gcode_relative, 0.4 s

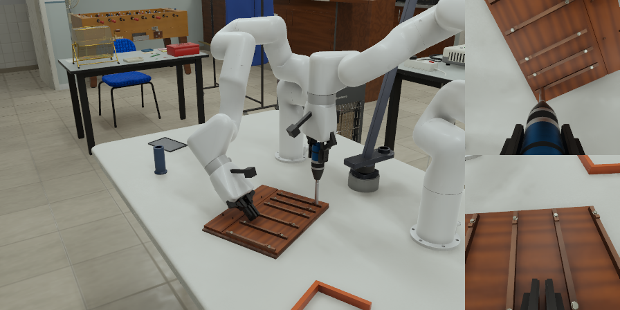R 447 10 43, -26 70 -67, 94 35 0, 6. L 239 47 193, 0 -1 -100, 0 -100 1, 37. Camera 1018 978 688, -44 -81 -39, -88 48 -3

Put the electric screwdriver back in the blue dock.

T1 G91 G1 X0.0 Y0.0 Z0.0 A0.0 B0.0 C0.0 S8.2
T2 G91 G1 X0.4 Y-0.9 Z29.7 A0.0 B0.0 C0.0 S27.5
